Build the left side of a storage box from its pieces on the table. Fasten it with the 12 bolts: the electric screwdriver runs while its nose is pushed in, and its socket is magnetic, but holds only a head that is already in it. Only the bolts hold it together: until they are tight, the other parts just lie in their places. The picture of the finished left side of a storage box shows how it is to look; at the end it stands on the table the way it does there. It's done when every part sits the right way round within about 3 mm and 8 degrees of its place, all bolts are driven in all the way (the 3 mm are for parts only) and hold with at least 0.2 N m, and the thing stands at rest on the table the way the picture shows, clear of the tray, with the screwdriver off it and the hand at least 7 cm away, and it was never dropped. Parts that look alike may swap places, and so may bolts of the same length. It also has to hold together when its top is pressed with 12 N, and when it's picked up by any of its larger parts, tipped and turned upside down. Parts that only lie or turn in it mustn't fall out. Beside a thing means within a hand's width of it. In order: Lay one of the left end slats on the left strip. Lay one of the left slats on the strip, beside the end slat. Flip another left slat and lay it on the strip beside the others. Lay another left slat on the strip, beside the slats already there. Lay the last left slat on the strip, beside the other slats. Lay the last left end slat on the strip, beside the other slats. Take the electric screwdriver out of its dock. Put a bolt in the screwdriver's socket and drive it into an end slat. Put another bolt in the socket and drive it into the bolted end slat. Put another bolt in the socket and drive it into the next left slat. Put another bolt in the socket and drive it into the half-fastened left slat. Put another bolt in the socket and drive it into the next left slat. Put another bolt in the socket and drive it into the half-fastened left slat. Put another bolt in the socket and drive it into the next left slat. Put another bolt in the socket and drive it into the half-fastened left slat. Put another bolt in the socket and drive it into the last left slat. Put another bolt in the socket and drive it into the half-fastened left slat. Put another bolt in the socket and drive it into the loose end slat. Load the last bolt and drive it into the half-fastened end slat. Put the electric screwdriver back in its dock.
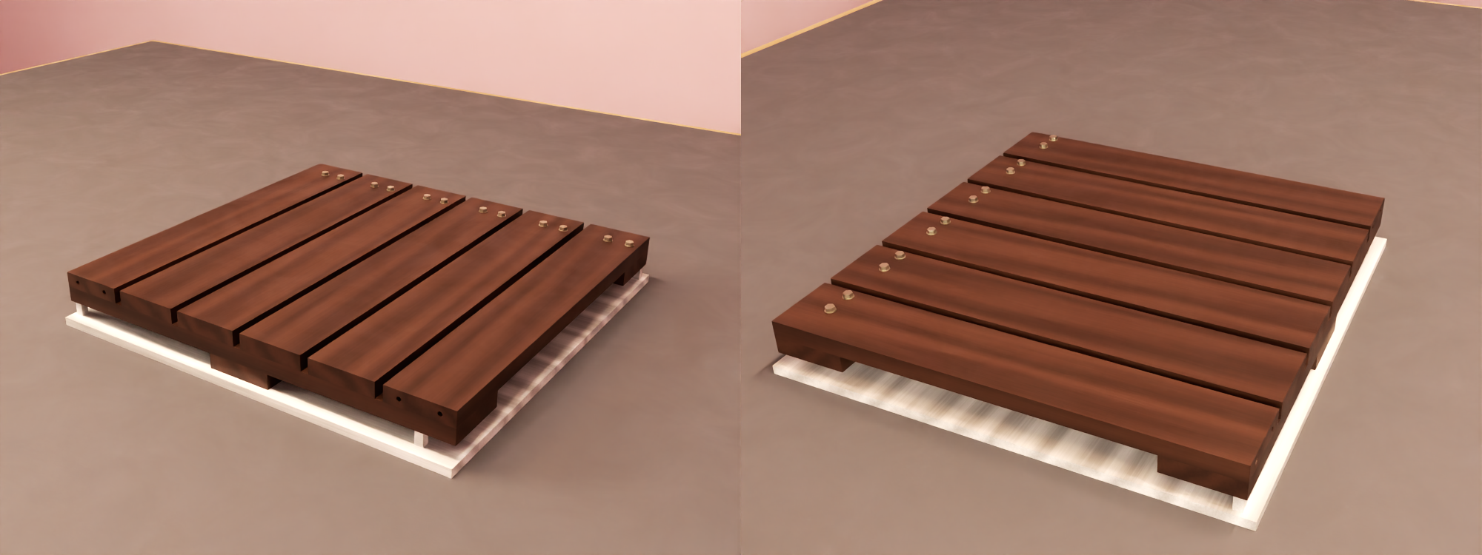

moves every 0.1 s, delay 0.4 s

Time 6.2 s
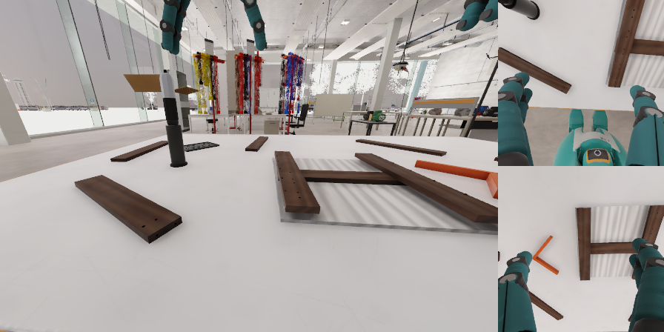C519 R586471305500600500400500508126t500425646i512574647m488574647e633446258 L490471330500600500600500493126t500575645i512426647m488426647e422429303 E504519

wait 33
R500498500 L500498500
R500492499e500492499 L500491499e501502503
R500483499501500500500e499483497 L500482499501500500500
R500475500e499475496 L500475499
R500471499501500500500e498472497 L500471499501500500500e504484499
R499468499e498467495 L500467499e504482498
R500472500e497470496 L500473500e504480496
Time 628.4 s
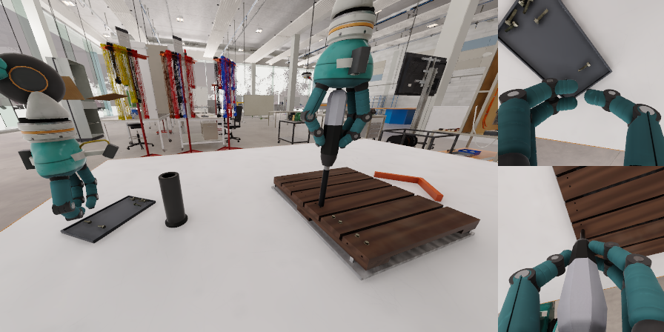C520 R540517325499600503600500507019t500482644i512517646m488518646e605450287 L420552319500600500550500414007t500513629i512488631m488489630e383457265 E496520

hold
hold
R501509500
hold
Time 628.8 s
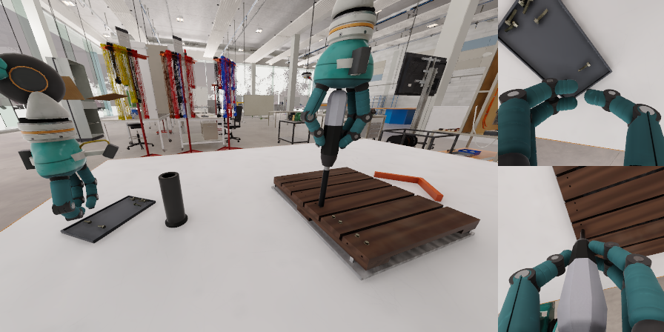C520 R540517325499600503600500507019t500482644i512517646m488518646e605450287 L420552318500600500550500414007t500513629i512488631m488489630e383457265 E496520

R501510500
hold
R501510499
Rt500525488
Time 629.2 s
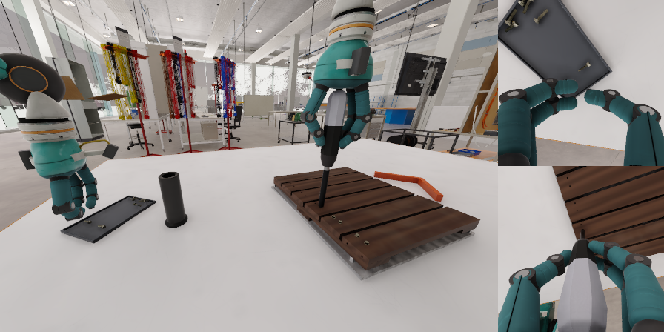C520 R540517325499600503600500507019t500482644i512517646m488518646e605450287 L420552318500600500550500414007t500513629i512488631m488489630e383457265 E496520

hold
hold
hold
R501510500
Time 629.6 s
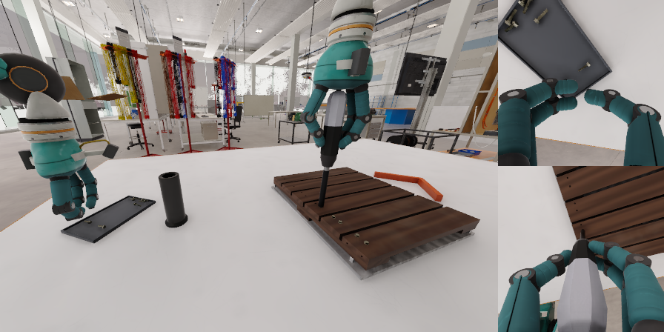C520 R540517325499600503600500507018t500482644i512517646m488518645e605451287 L420552319500600500550500414007t500513629i512488631m488489630e383458265 E496520

hold
R502511499t500524488
hold
R501511500
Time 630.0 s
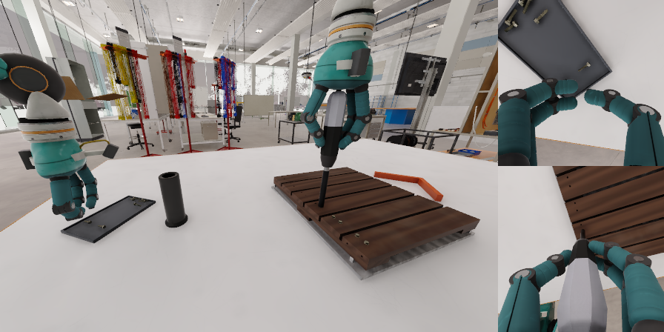C520 R540517325499600503600500507018t500482644i512517646m488518646e605451287 L420552318500600500550500414007t500513629i512488631m488489630e383458265 E496520

hold
Rt500525488
hold
R501511500
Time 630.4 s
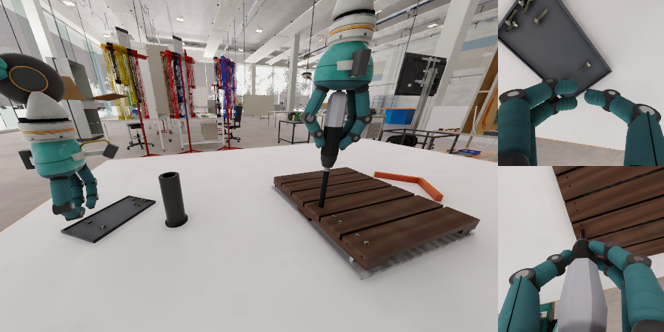C520 R540517325499600503600500507018t500482644i512517646m488518645e605451287 L420552319500600500550500414007t500513629i512488631m488489630e383457265 E496520

hold
R502511499
R502511500
R501511500
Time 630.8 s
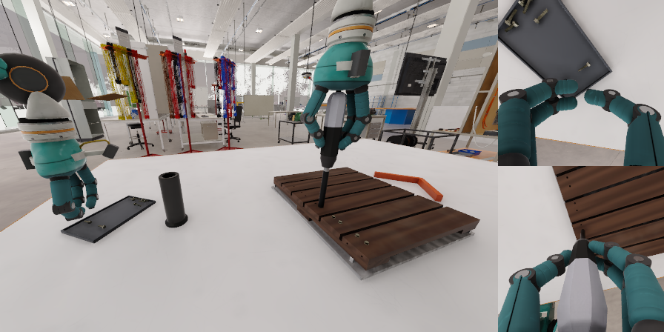C520 R540517325499600503600500507018t500482644i512517646m488518645e605451287 L420552319500600500550500414007t500513629i512488631m488489630e383457265 E496520

hold
hold
R501511500
hold
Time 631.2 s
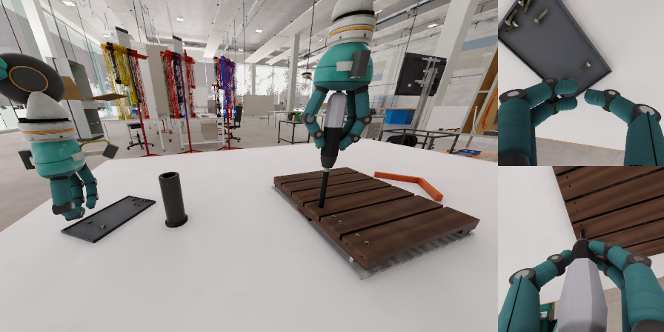C520 R540517325499600503600500507018t500482644i512517646m488518645e605451287 L420552319500600500550500414007t500513629i512488631m488489630e383457265 E496520

hold
hold
hold
hold
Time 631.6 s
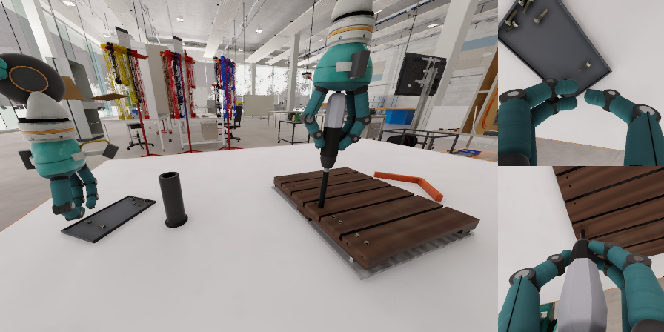C520 R540518325499600503600500507018t500482644i512517646m488519645e605451287 L420552319500600500550500414007t500513629i512488631m488489630e383457265 E496520

hold
hold
hold
hold
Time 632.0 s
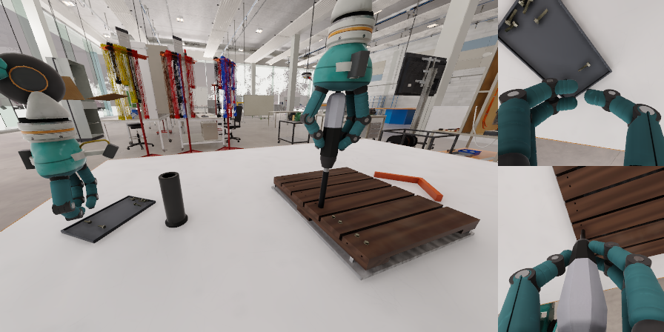C520 R540518326499600503600500507018t500482644i512517646m488519645e605451287 L420552319500600500550500414007t500513629i512488631m488489630e383457265 E496520

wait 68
L501502501
R501509499 L502504501
R501506500 L502507502
R501502500 L503511502
R501496500t500527486i500478490m500478491 L503514502500499500500
R501489499i500477490m500477491 L503515502
R501484500 L503515502e507505507
R500480501 L502513501
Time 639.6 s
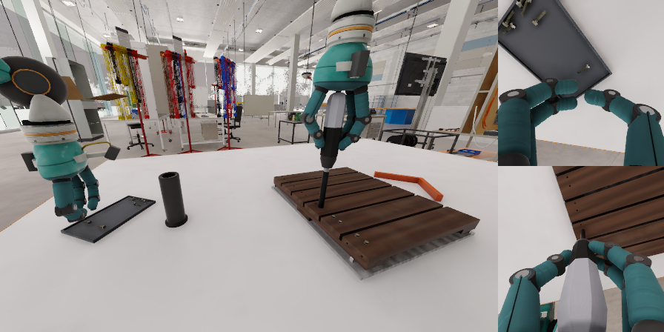C520 R540517325500600503600500507019t500482644i512517646m488519645e605451287 L420554319500600500550500414007t500513629i512488631m488489630e384458265 E496520

R500483501 L501511500
R500490499 L500511499
R500492499 L500504501
L500503499
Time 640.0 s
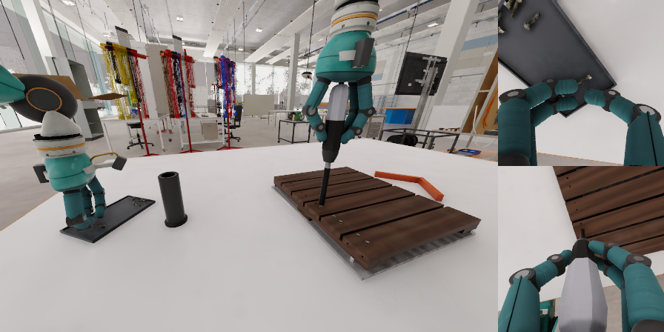C520 R538512329499600503600501506018t500482644i512517646m488518646e602447289 L419558325500600500550500413007t500513629i512488631m488489630e382460273 E496520

hold
hold
hold
Li500501500
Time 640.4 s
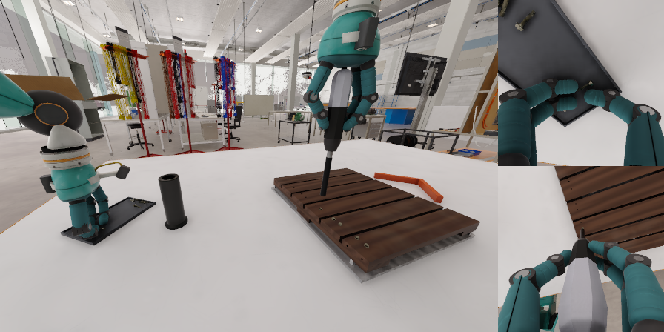C520 R537508328499600503600501507018t500482644i512517646m488518646e602447288 L419564322500600500551500414007t500513629i512488631m488489630e384463271 E496520

hold
hold
Li500500501
Lt500500501i500501501
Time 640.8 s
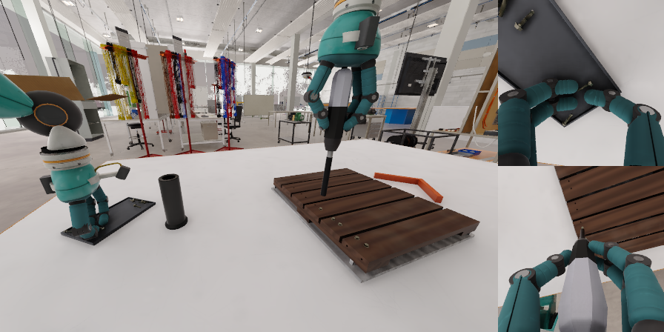C520 R537508328499600503600501507018t500482644i512517646m488518646e602447288 L419564322500600500551500414007t500513629i512489630m488489630e383463271 E496520

Lt500496500i500505500m500505500
Lt500495500
Li500505500
Lt500496500m500504500
Lt500501500i500500501m500500501
Lt500497498i500503499m500503499
L500500500t500493495i500507496m500506496
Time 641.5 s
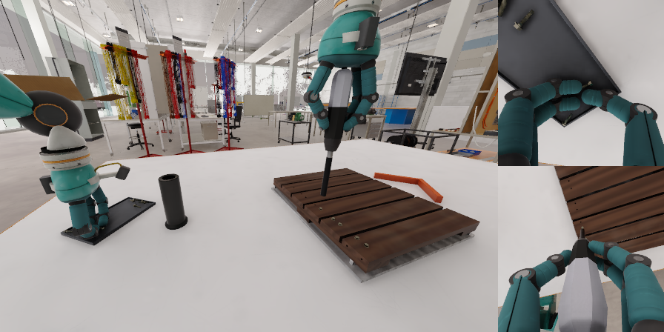C520 R537508328499600503600501507018t500482644i512517646m488518646e602447288 L419564322500600500551500414000t500509629i512493630m488493630e383463271 E496520

L500498500t500490493i500508495m500508495
L500493500t500493496i500505497m500505497
L500489499
R500499500 L500488499t500493496i500506497m500504498
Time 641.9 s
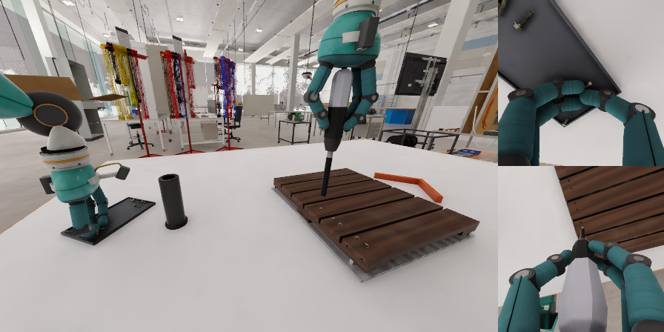C520 R537508328499600503600501507018t500482644i512517646m488518646e602447288 L419564322500600500551500414000t500506628i512496630m488495630e383463271 E496520

L500488500i500507497
L500490500t500492495m500505498
L500494500i500508495m500506497
L500497500i500508496
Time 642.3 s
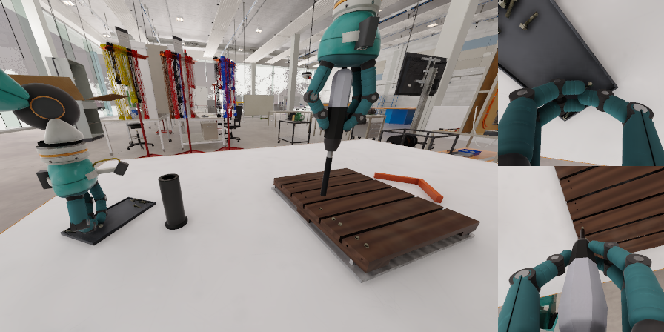C520 R537508328499600503600501507018t500482644i512517646m488518646e602447288 L419560321500600500551500414000t500505628i512496629m488498628e383462270 E496520

Li500507496m500505497
Lt500493495m500504498
hold
Li500506497
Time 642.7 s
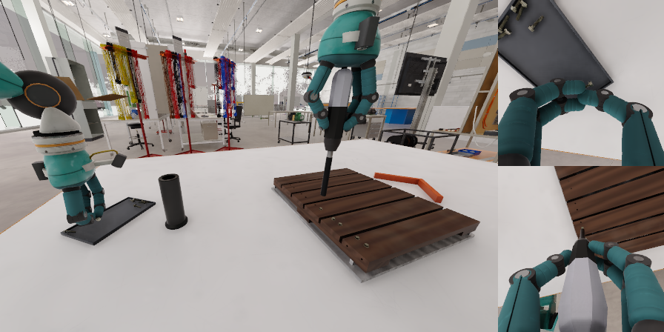C520 R537508328499600503600501507018t500482644i512517646m488518646e602447288 L419557321500600500551500414000t500505628i512497630m488498629e382460269 E496520

Lt500493496
hold
hold
Lt500495496i500505497m500503498
hold
hold
Lt500494496
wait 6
L502498499
L504494498
L508488497500499500500
L514483496500499499500
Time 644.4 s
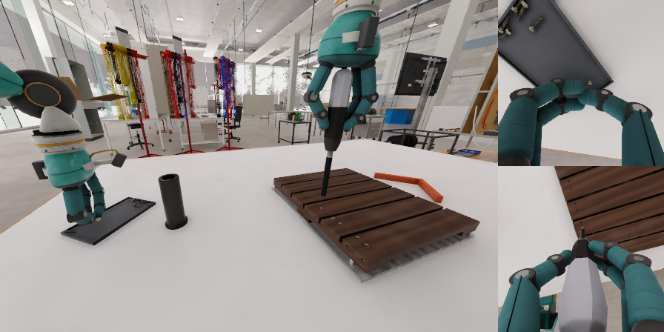C520 R537508328499600503600501507018t500482644i512517646m488518646e602447288 L419557321500600500551500414000t500505629i512497630m488498629e382460269 E496520

L522480493500498497500
L530480491500496494500
R500499498500500501500 L536484489500494491500e501492499
R499498496500499504500 L541488489500492488500
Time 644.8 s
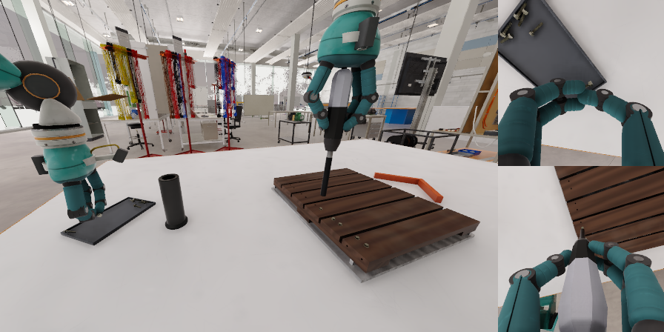C520 R537508328499600503600501507018t500482644i512517646m488518646e602447288 L421553321500600500552500415000t500505629i512497630m488498629e382458268 E496520

R499497491500499509500 L544490488499491486500
R498496486499498515500 L545492487499491486500
R497496481499497520500m500477490 L545491487499491486500
R495495478500497524500 L545491487498491486500e503501504
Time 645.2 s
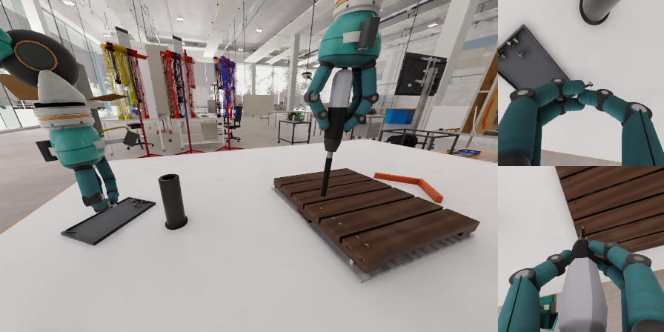C520 R537508327498600503600502508018t500482644i512517646m488518646e602447288 L435545317511599501558495418000t500505629i512497630m488498629e382455268 E496520

R495495476501497525500i500478491 L544492486497491486500
R496495475501496526500 L543492485497491485500
R495495475501496526500 L543491485497492485500
R494496475500497525500 L543493485497492486500e507505508
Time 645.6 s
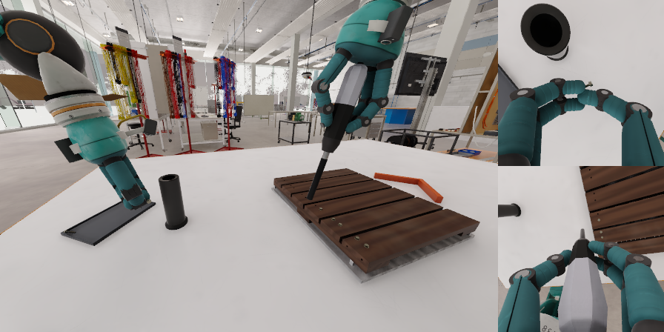C520 R535507321474596501596526511018t500482644i512517646m488518646e612449281 L455541311531595502566481427000t500505629i512497630m488498629e383455268 E496520

R494498479500498522500 L541494487497493487500
R493502484501498518500 L537494489497494488500
R491504489501499512500 L529495491497495490500
R490505494500499507500 L519496493498497493500
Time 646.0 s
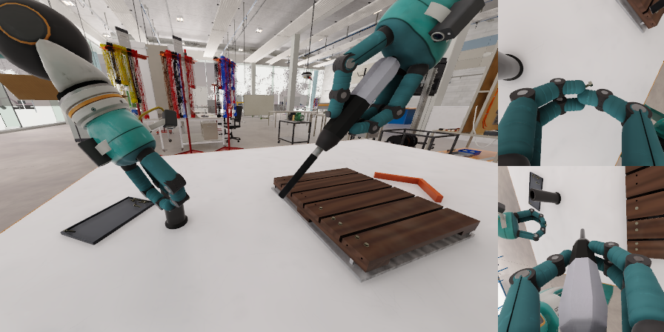C520 R535505307440580501579560516018t500482644i512517646m488518646e628453263 L478538303550587503568463437000t500505629i512497630m488498629e387457269 E496520

R491504498 L510497496499498496500e503499503
R494503499e498500505
R497502500
L500500500
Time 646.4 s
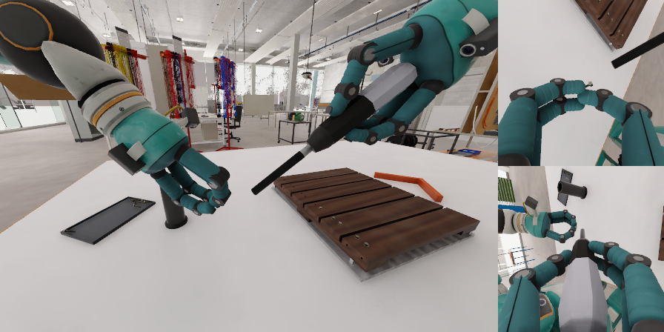C520 R531506301423564500563576518018t500482644i512517646m488518646e633455254 L493535298562578504567450445000t500505629i512497630m488498629e391460273 E496520

hold
hold
hold
hold
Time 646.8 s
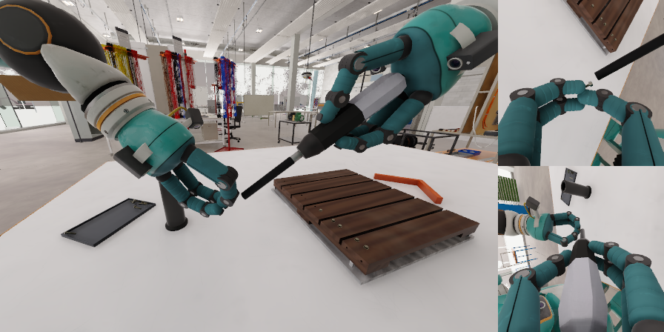C520 R526508303422562499561577519018t500482644i512517646m488518646e630456259 L492535300564577505566448446000t500505629i512497630m488498629e389459275 E496520

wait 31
R500499499
R499498499
R498498499
R497498500
R496498500
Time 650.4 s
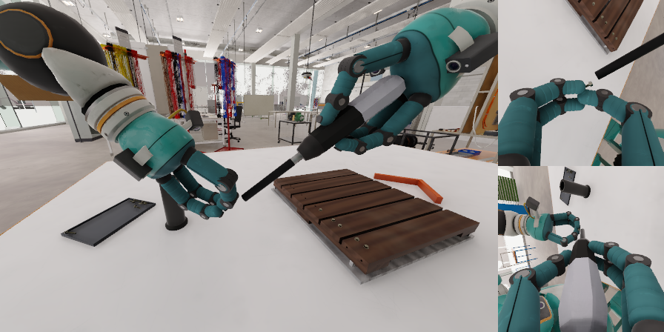C520 R526508303422563499561577519018t500482644i512517646m488518646e630456259 L492535300564577505566448446000t500505629i512497630m488498629e389459275 E496520

R496498500
R496499499i500477490
R497500499 L500499500
R497500500
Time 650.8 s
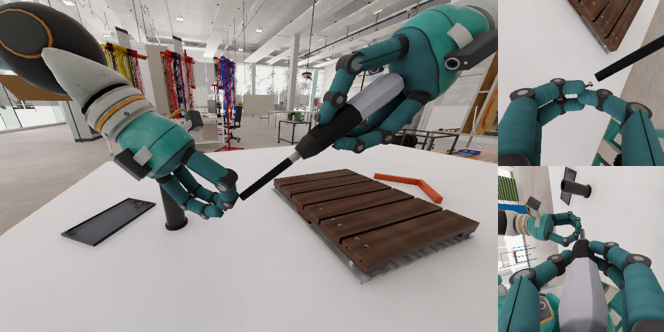C520 R525507303422563499561577519018t500482644i512517646m488518646e630456260 L492535300564577505566448446000t500505629i512497630m488498629e389459275 E496520

R497500500
R498500500499502500500
R499500499496504500500
R499501499492506500500
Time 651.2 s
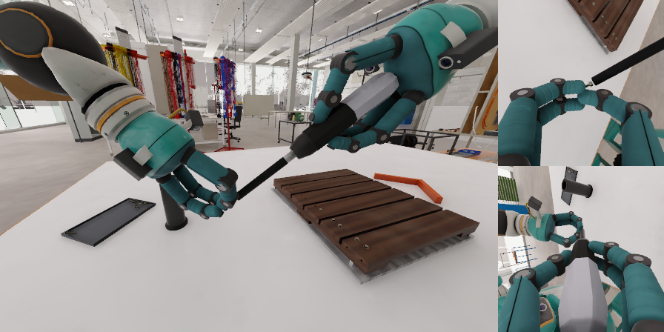C520 R523507303422563499561577519018t500482644i512517646m488518646e629457261 L492535300564577505566448446000t500505629i512497630m488498629e389459275 E496520

R499501500488509500500 Lt500495496m500503498
R499500500485513499500 Lt500496497
R499500500482515499500
R499500500481516499500
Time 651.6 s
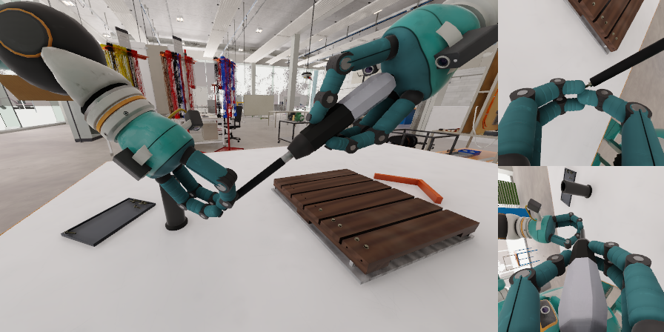C520 R523507303422563499562577513018t500482644i512517646m488519646e629457261 L491535300564577505566448446000t500504629i512496630m488498629e389459275 E496520

R499500500481517499500
R499500500481517499500
R499499501480517499500
R499499501480516499500
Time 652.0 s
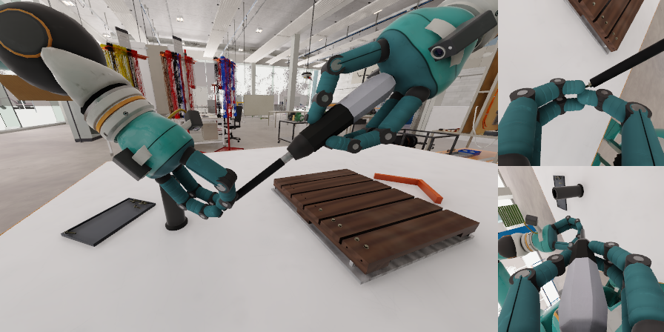C520 R522507303423563500562576483018t500482644i512517646m488518646e628456262 L491535300564577505566448446000t500504629i512496630m488498629e389459275 E496520

R499500501481516499500
R500500501483515499500 Lt500495496
R500499500485513499500
R500499500489510500500e498495500
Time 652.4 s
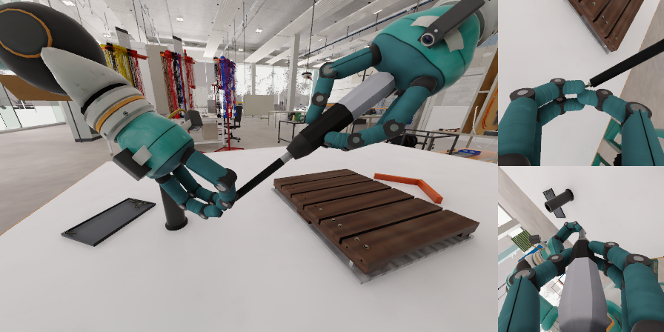C520 R522507303424565500555565447018t500482644i512517646m488518646e628454262 L492535300564577505566448446000t500504629i512497630m488498629e389459275 E496520

R500500500493507500500 Le499503500
R500499500496504500500e499497500
R500501500 Lm500504498
R500496501501500500500
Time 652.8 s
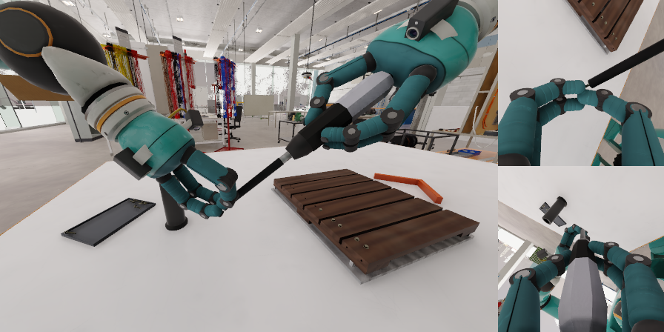C520 R522507303425566500542548423018t500482644i512517646m488518646e627453263 L492535300564577505566448446000t500504629i512497630m488498629e389459275 E496520

hold
hold
hold
hold
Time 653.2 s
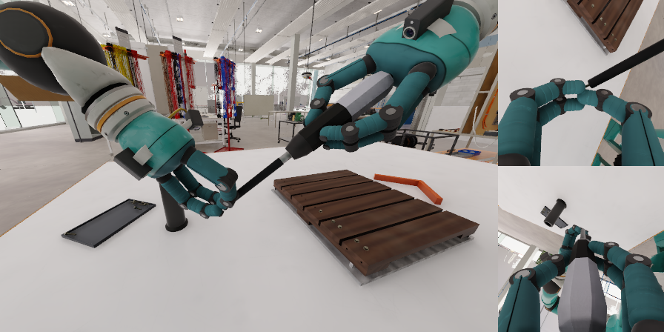C520 R524505301425566500538544419018t500482644i512517646m488518646e628450260 L493533298564577505566448446000t500504629i512497630m488498629e391457273 E496520

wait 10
Lt500495497i500504497m500503498
Lt500499498i500501498m500500499
Lt500503500i500497500m500495501
Lt500506501i500494501m500493501
Lt500506501i500494501
Li500495501
Lt500503500i500496500m500497500
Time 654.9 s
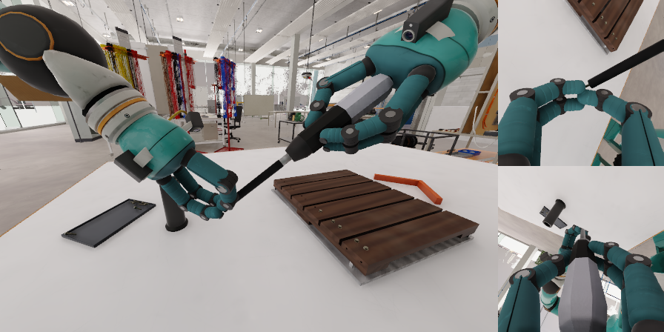C520 R522508303425566500539544419018t500482644i512517646m488518646e627453263 L492536300564577505566448446000t500504629i512496630m488497630e389460275 E496520

Lt500502500i500498500
L500501500m500498500
hold
Lt500501500i500499500m500498500
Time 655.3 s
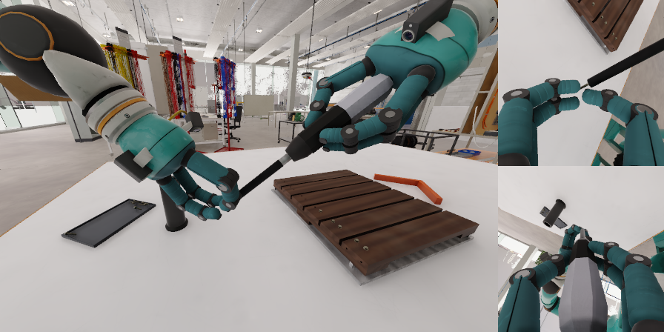C520 R522508303425566500539544419018t500482644i512517646m488518646e627453263 L492536300564577505566448446003t500511629i512490631m488491631e389460275 E496520

R501499500 L499499500m500499500
R502498500m500476489 L498498500t500501500
R504496501 L496496500
R507494503502498498500 L493494500
R511492507506494493500 L486494501501501502500
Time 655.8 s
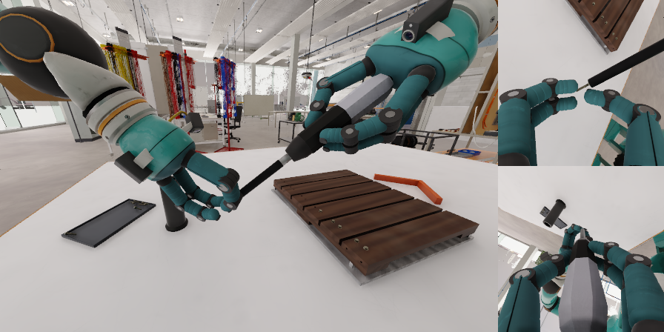C520 R522508303425566500539544419018t500482644i512517646m488518646e627453263 L492536300564577505566448446007t500513629i512488631m488488630e389460275 E496520

R512492513511489487500 L479497504501502505500
R511494520515483482500 L471501507502503508500
R510496525517477478500 L464506510503504510500
R509496529517474475500 L458510513503505512500
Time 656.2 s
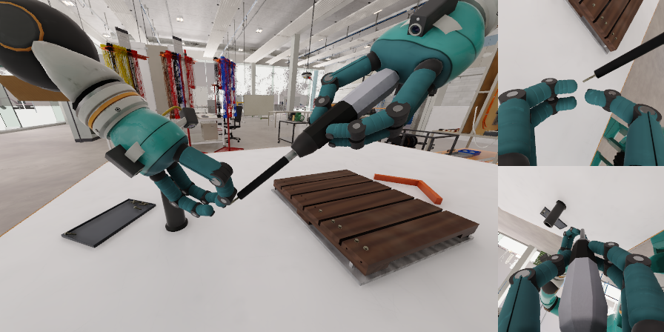C520 R525506304427568500542545421018t500482644i512517646m488518646e627452262 L489534300564577505566448446008t500513629i512488631m488488631e388459273 E496520

R508495530515472473500 L455512515503506513500e493494491
R508496530513470473500 L455511514503506514500
R508499528510470474500e463489530 L455510514502506514500
R507504523507475478500 L455511514502506514500
